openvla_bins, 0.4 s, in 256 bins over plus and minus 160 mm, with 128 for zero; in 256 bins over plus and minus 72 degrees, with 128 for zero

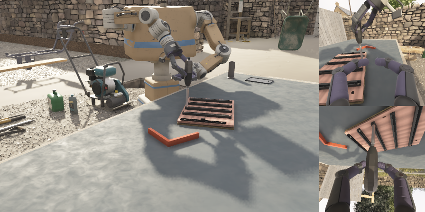R 115 -139 1199, 50 83 -23, 68 -22 71, 22, tips 0 -20 146, 0 19 144. L 108 -123 1353, -31 31 -90, -95 -9 29, 12, tips 0 14 130, 0 -14 130. Base. Camera 1196, 0 -95 -33

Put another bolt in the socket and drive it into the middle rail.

128 125 126 128 128 128 14 128 128 128 128 128 128 128 128 128 128 128 128 24 128 128 128 128 128 128 128 128 128
